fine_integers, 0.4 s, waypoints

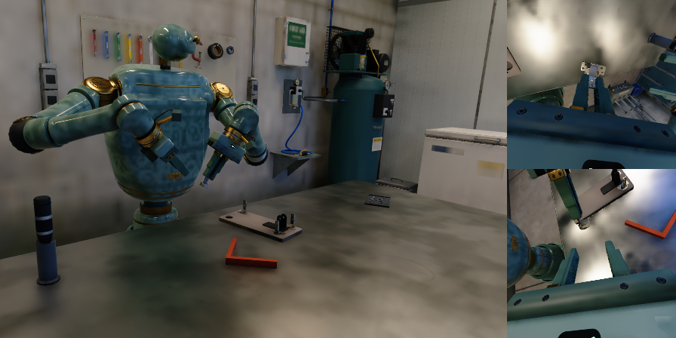R 472 -169 226, -6 69 -72, 98 -10 -18, 44. L 452 -56 188, -14 -53 -84, -6 -84 54, 10. Base. Camera 1355 -698 447, -72 66 -21, 66 75 4
47154,-16865,22632,-18717,-15799,-5703,4390,45177,-5636,18837,25657,-1335,-1559,1046,0,0,0

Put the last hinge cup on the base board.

47069,-16850,22573,-18720,-15800,-5696,4390,43592,-1886,16508,27094,7185,-2632,46,0,3,0
